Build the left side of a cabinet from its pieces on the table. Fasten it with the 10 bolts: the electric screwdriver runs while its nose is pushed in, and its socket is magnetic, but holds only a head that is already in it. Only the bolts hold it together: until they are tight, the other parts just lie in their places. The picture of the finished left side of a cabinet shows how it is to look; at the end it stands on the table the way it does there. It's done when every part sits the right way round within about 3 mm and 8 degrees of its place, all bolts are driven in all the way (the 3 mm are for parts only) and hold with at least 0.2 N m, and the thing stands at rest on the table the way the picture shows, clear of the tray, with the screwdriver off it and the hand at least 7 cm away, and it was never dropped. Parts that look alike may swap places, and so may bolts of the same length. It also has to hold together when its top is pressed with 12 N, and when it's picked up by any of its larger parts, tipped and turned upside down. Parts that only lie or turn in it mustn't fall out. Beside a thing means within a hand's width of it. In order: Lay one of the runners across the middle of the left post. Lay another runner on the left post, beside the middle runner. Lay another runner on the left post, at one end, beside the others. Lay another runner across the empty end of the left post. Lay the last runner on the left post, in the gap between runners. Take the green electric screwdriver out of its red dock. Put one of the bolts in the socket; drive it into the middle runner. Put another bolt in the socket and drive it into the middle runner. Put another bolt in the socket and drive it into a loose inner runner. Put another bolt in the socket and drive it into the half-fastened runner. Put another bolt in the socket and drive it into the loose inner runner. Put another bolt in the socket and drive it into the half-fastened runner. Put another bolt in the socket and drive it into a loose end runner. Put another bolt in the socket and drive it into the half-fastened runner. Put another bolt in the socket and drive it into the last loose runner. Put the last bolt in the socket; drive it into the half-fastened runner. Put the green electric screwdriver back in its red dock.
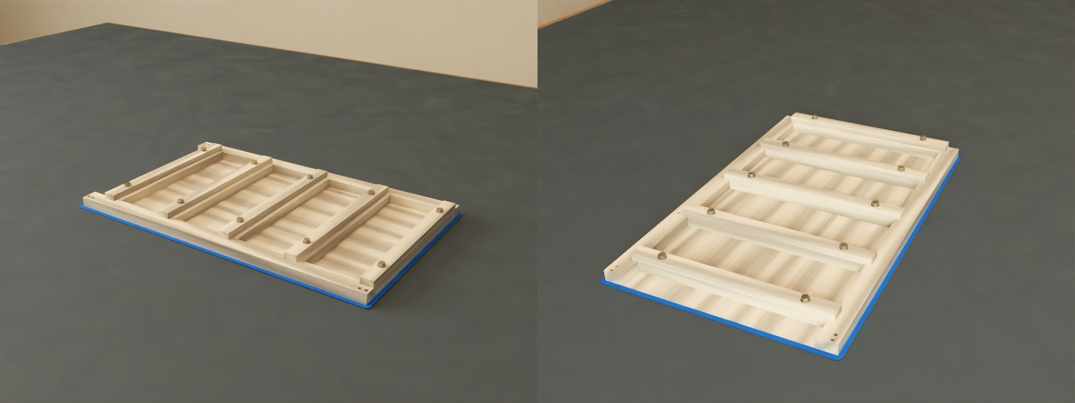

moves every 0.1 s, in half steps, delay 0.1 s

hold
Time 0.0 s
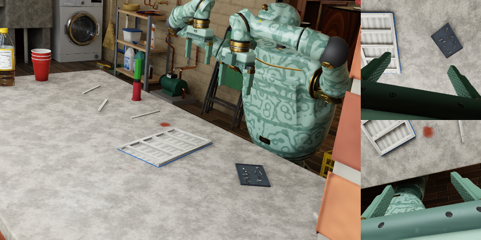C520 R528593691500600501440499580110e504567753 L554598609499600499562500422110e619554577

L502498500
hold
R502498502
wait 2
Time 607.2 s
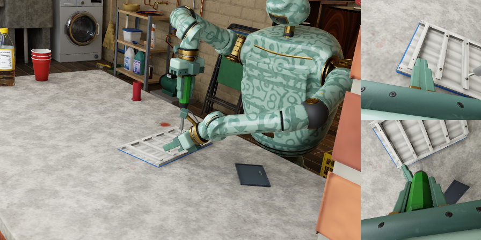C520 R512607607502600500589498545031e509553680 L498652596431562538547498588000e605599573

R468502508500594500500 L492518498
R468502508500594500500 L500510500
R468502510500594502500
R468502510500594502500
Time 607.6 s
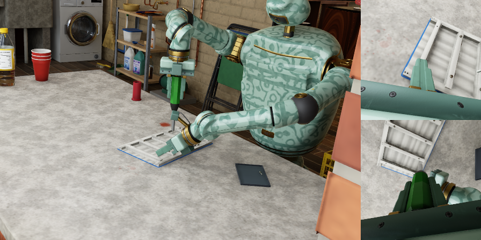C520 R504609609502600500597498474031e507555682 L495655595432565534543499590000e603599575

R468502508500594500500
R468502508500596500500
R468502508502594500500
R468502508502594500500
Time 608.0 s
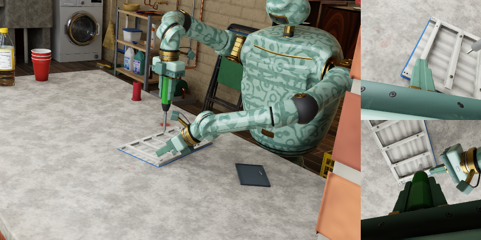C520 R497610611501600499554499416031e506557683 L495655596432565533543499590000e603599575

R470504508500594502500
R468502508500594502500
R466502510500594500500
R468502510500594500500
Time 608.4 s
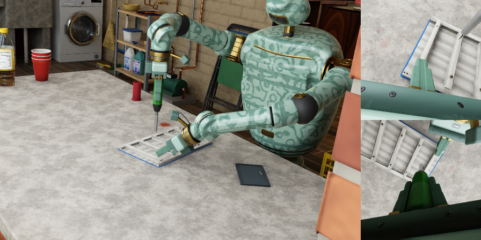C520 R489611613500600499484499401031e504559683 L495655596432565533543499590000e603599575

R468502508500594502500
R468502506502594502500
R468502506502594500500
R468502508500594500500
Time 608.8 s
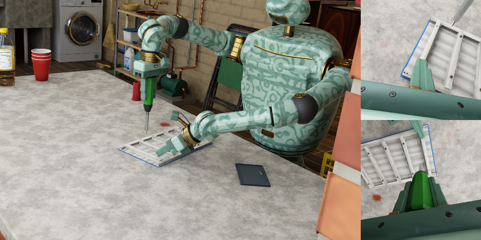C520 R482613614499600501422500437031e504562682 L495655596432565533543499590000e603599575

R468502510500594502500
R468504508500592502500
R472510505500588502500
R476526507500572502500
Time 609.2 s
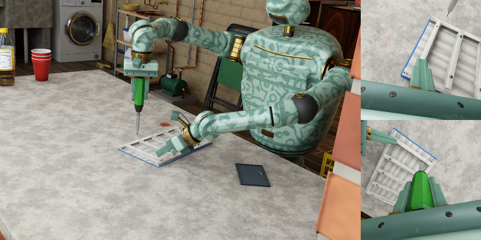C520 R475614615499600502400499505031e504564680 L495655596432565533543499590000e603599575

R482538507500552500500
R492534504498526500500
R500524502
R502508502500500500500
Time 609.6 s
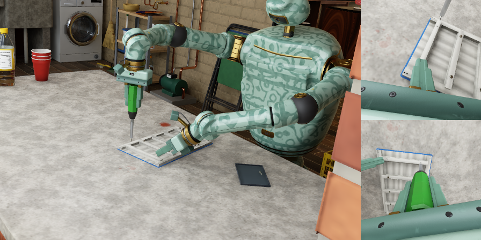C520 R472622616499600501407499536031e503569681 L495655596432565533543499590000e603599575

hold
R502496500
hold
hold
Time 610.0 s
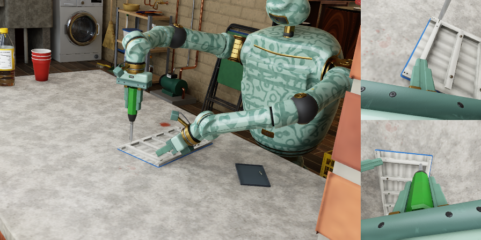C520 R472623616499600502407499536031e503569681 L495655596432565533543499590000e603599575

hold
hold
R502496502500502500500
hold
hold
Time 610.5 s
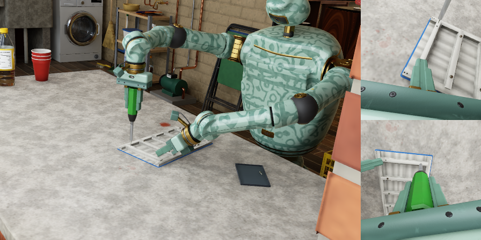C520 R472623616500600502407499537031e503569681 L495655596432565533543499590000e603599575

hold
hold
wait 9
R502498502 L500500502
R502502502 L498506502
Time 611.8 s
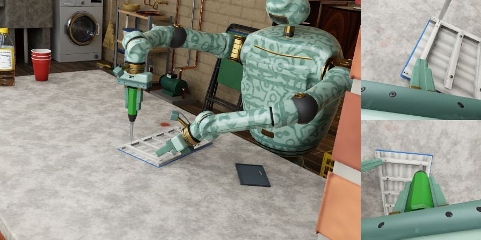C520 R472623616500600502407499537031e503569681 L495655596432565533543499590000e603599575

R502506504 L496510502
R502506504 L498510502
R500502502 L500506500
hold
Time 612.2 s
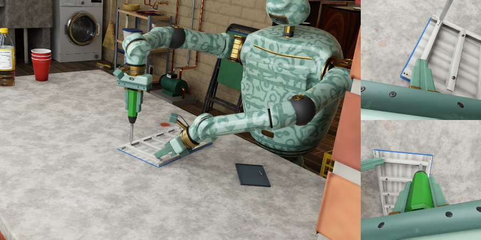C520 R472625617499600502407499537031e502570682 L494657596432565534543499590000e602601576

hold
hold
R502496502
L502502502
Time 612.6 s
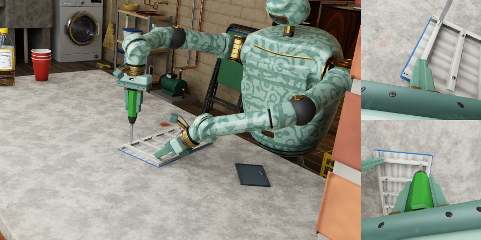C520 R472625617500600502407499537031e502570682 L494657596432565534543499590000e602601576

hold
hold
hold
R500500500
R500506500
